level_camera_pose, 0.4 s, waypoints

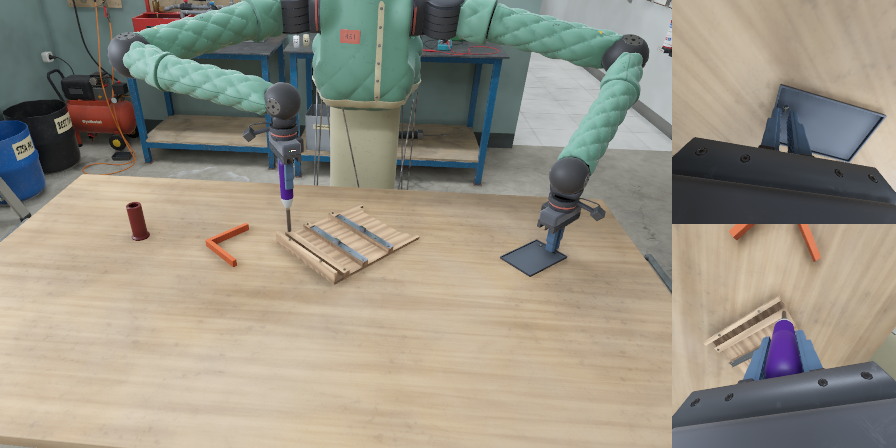R -126 582 1150, 0 100 0, -41 0 91, 33. L 570 735 1083, 6 100 4, -81 7 -58, 11. Base. Camera 760, 0 53 85, 100 0 0
R469646537500600500459500591033 L642684521506600504419507442011 B500500500

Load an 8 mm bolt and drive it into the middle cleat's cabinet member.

R468647538499600500459500591000 L643685520510599507418512444011
